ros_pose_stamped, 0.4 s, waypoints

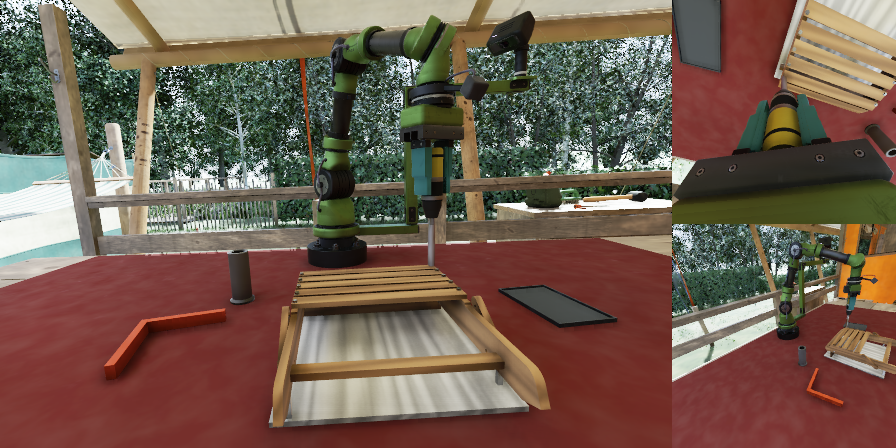R 346 176 215, 0 0 -100, 55 -83 0, 34. Camera 864 39 243, -99 -4 -16, -4 100 -5
pose: {position: {x: 0.3460, y: 0.1761, z: 0.2148}, orientation: {x: -0.957, y: -0.289, z: -0.001, w: 0.001}}
gripper: {position: 0.0336}

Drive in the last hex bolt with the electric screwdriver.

pose: {position: {x: 0.3455, y: 0.1760, z: 0.2112}, orientation: {x: -0.957, y: -0.289, z: -0.001, w: 0.001}}
gripper: {position: 0.0238}
